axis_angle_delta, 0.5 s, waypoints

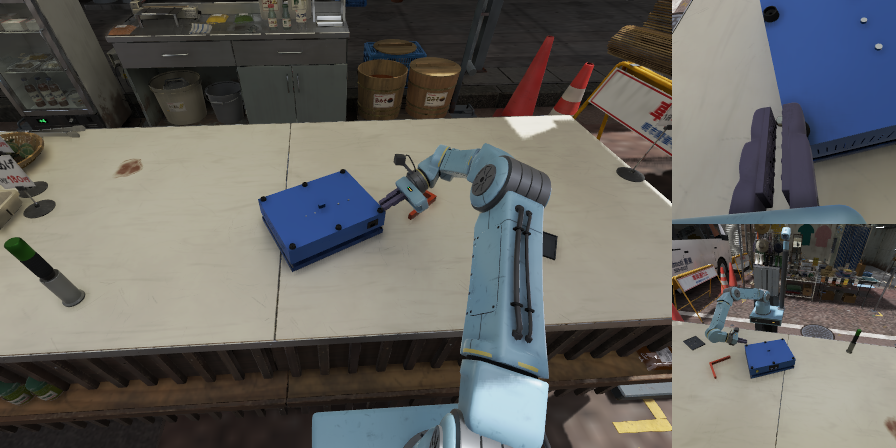R 653 14 119, -32 85 -41, 94 35 -1, 6. Base. Camera 21 180 701, 69 -4 -72, -6 -100 0

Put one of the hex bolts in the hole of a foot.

position: 0.8 0.2 -0.5; rotation: 0.31 -0.41 -0.86 0.1; gripper: 0.0
base: 0.0 0.0 0.0
